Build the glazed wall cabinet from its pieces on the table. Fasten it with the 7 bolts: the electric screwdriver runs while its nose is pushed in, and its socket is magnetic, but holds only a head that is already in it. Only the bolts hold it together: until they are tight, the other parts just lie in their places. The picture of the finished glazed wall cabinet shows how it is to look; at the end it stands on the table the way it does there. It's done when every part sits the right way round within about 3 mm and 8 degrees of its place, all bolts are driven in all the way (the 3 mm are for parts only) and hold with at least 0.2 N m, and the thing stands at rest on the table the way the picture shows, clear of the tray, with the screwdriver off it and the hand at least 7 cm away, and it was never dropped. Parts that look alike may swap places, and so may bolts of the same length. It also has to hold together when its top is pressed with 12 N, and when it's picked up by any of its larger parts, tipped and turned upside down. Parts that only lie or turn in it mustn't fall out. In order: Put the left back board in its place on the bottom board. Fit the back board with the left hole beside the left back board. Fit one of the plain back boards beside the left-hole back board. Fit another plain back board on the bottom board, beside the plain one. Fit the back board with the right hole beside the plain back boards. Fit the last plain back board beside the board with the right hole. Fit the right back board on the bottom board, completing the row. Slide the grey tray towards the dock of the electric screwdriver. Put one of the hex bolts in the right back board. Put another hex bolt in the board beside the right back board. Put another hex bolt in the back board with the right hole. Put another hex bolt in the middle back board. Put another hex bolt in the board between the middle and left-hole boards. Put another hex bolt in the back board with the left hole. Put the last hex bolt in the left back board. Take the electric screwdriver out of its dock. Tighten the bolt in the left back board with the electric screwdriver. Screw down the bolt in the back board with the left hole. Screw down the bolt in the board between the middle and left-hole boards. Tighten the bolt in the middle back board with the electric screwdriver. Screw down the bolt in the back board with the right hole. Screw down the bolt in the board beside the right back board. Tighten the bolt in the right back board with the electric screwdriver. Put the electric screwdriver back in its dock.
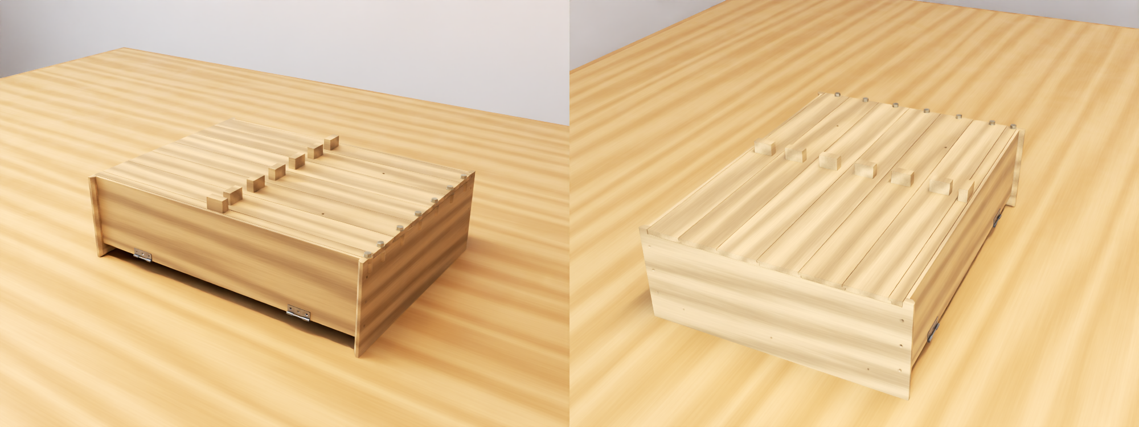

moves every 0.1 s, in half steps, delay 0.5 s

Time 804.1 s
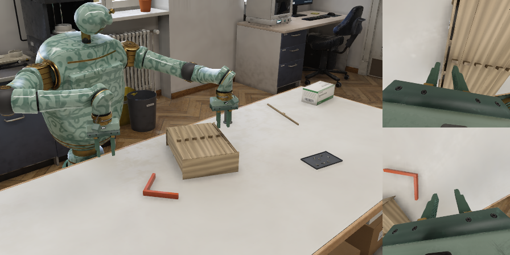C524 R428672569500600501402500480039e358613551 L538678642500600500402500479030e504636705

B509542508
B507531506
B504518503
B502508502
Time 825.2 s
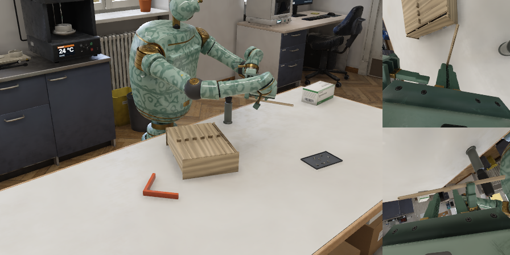C524 R583663688509559581402489518032e506637647 L567667696480579442508560580004e578659791

hold
R498498501
R498498501500500500468
hold
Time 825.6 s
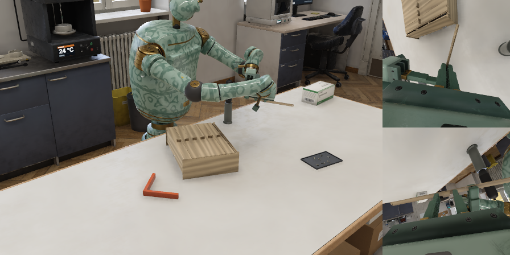C524 R583667693508557582402488518032e506641648 L567667696480579442508560580004e578659791

hold
hold
hold
hold
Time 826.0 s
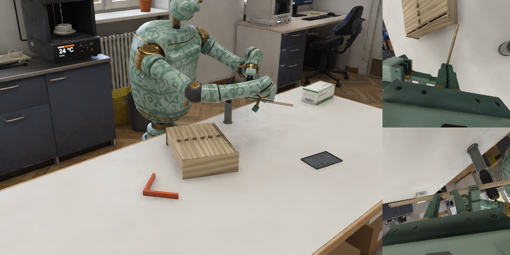C524 R583668693509557582402488518032e506641648 L567667697480579442508560580004e578659791

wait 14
L500498500500500500522
hold
hold
hold
hold
hold
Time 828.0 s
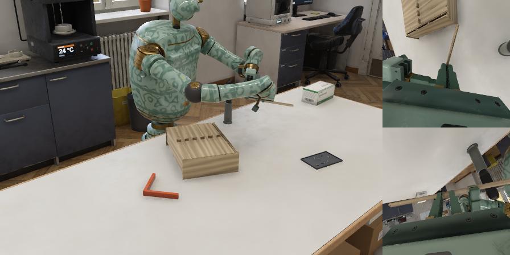C524 R583668693508557582402488518017e506641648 L567667697480579442508560580004e578659791

hold
L501492506
L504484512
R500498500 L507472519e509488509
L508462525
L510452531
L510448536
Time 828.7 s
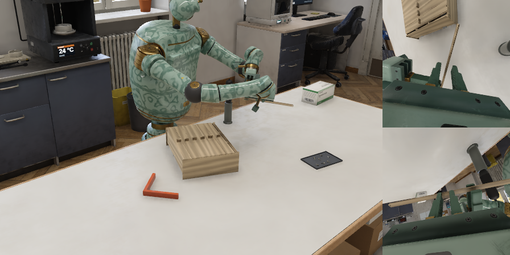C524 R583668693508557582402488518017e506641648 L567666697480579443508560580026e579658791

R493496495497494495500 L510464531502500499500
R485492485492488489500 L510488524504500498504
R477486474485480481500 L508502520506502499500
R467480463481472472500 L509506522508502498500
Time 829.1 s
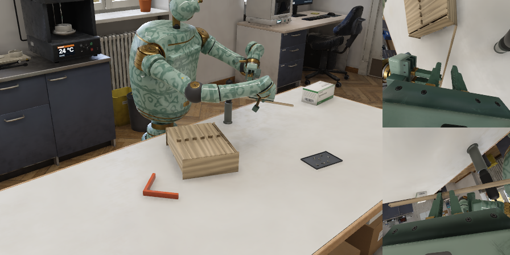C524 R583668693508557582402488518017e506641648 L569660701480579442507560580026e580656793

R459476456475464466500 L513510529510500497500
R454476452472458463500 L516512535512500494500
R454480452473456465500 L516514539513502495500
R455484453474456468500 L519516544515502494504
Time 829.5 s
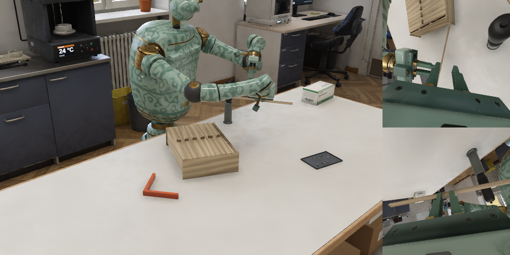C524 R581666690507561579401497510017e504640646 L572655707481581444508558581030e584650799

R463490459477462474500 L521516548515500494500
R470492468482468478500 L521516550517500493500e503488528
R472494472484470482500 L523516549518500495500
R471498470483470484500 L523516549518500495500
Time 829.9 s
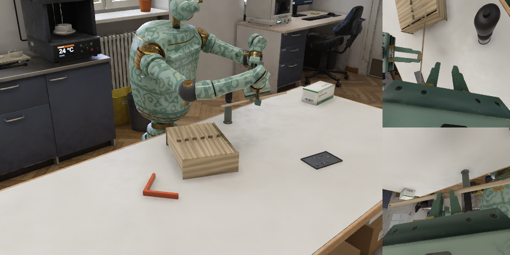C524 R571662680504574567405523480017e498637640 L575657714483586451510551586030e585647804

R466502461479464482500 L521514550517500493500
R461504455475456479500 L520514551517502493505
R461506455476456481500 L521514550518502495500
R466508461481462485500 L523516549518500495500
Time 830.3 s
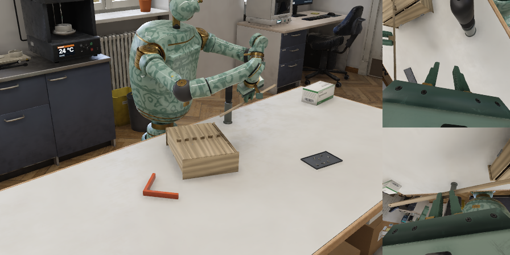C524 R565660674502582557417533456017e495636637 L579661723487591460512541590034e586645809

R470510468483468489500 L523514549517500493500
R472510472484470490500 L522514551517500493500
R468516465483464489500 L521514550515502494500
R462524454478456489500 L520514546515502494500
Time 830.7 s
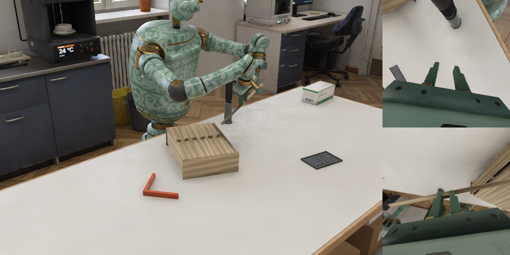C524 R557661664500591542441534426017e488635632 L585665735491596473515528595039e587640816

R457532448474450489500 L518512543515500494500
R454536447473446492500e454512486 L517510541513500495504
R455536449474446493500 L516510535512500496500
R459534452477452494500 L514508531512500496497
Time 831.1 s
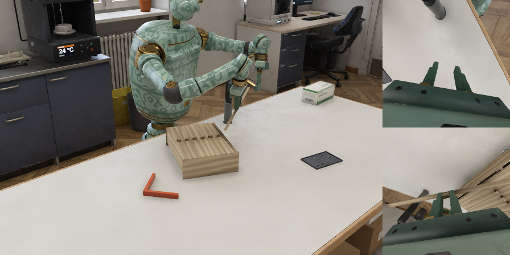C524 R550664657500595530465528411017e483637630 L590668746495599485516516597039e586637822

R466528461480462497500e461512494 L512504523510500497500
R474520473486472498500 L507504517
R486510487493484499500 L504502512504500498500
hold
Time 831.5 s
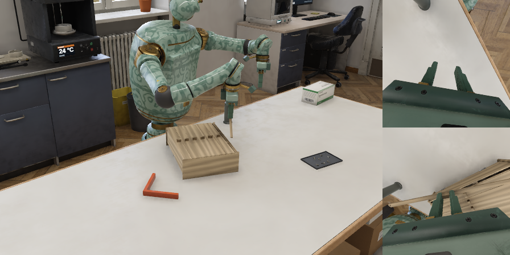C524 R542670647499599513499513401017e476639628 L593670753498600494517507598043e586636825

hold
hold
hold
hold
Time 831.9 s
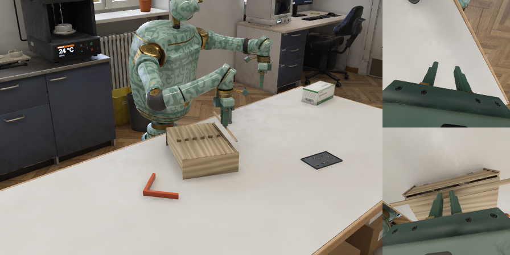C524 R536676639500600500525500403017e468643627 L595672758500600499517501599039e585635828

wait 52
R500504500
R500518500
R497530499
R495538498499500498500
R495536498
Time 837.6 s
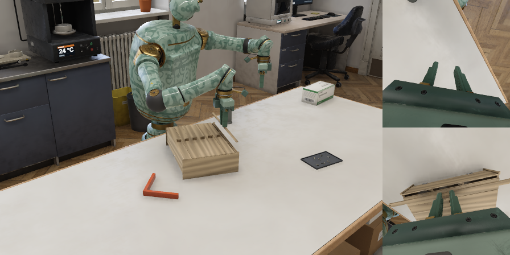C524 R536676639500600500525500403017e468643627 L596672758500600500517500599039e585634828

R497524499
R500512500
R501506502
hold
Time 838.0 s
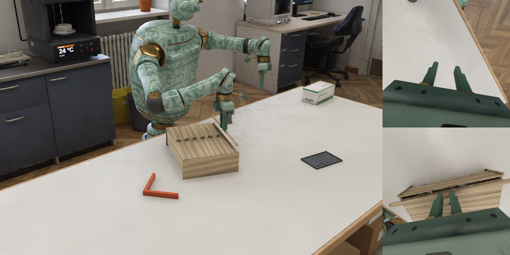C524 R536681639500600500525500403017e467645628 L596672758500600500517500599039e585634828

R498500501
hold
hold
hold
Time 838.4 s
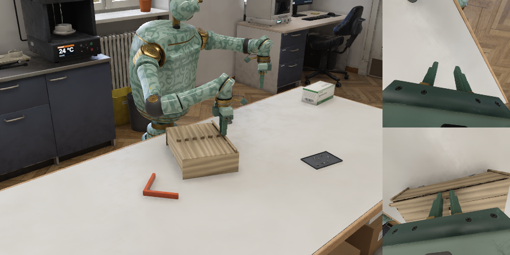C524 R536686639500600500525500403017e466650629 L596672758500600500517500599039e585634828

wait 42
R498500501
R497502499499500503500
R497504499
R497504499
hold
R498500501
hold
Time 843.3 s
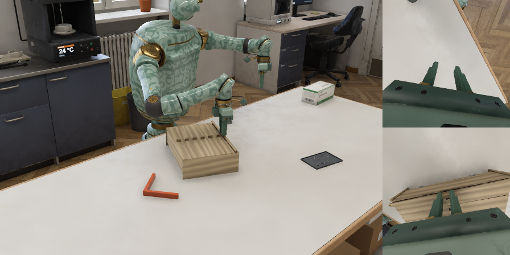C524 R535686639500600500525500403017e466650629 L596672758500600500517500599039e585634828

R501500502
R501502502
R500502500
R498502501
R498502501
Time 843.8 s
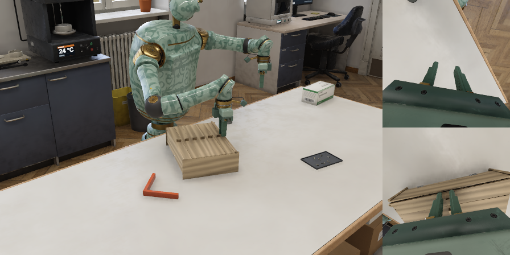C524 R535687639499600499525499403017e466650629 L596672758500600500517500599039e585634828

R500502500
R500504500
hold
hold
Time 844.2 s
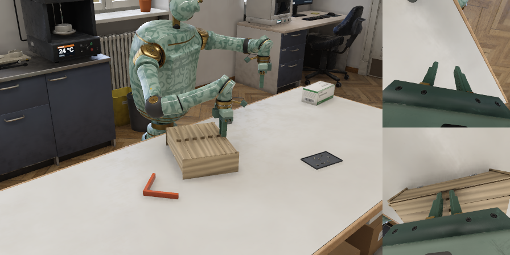C524 R535687639499600499525500403017e466650630 L596672758500600500517500599039e585634828

hold
hold
hold
hold
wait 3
